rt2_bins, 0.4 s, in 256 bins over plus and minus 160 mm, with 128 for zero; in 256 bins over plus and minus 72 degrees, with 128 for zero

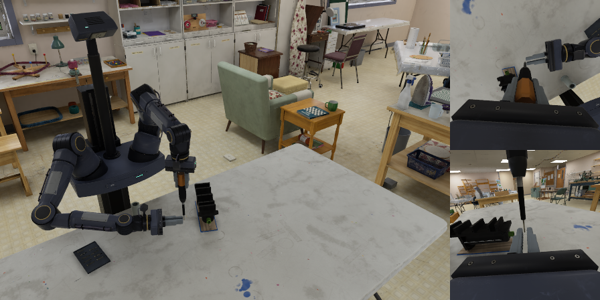R 579 65 128, 42 90 -6, 91 -42 -1, 8. L 587 81 311, -1 1 -100, -68 -73 0, 28. Base. Camera 1550 -423 1081, -70 52 -50, 59 81 1

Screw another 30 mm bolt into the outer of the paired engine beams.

0 108 87 120 108 130 130 234 119 155 143 127 128 89 255 128 128 128
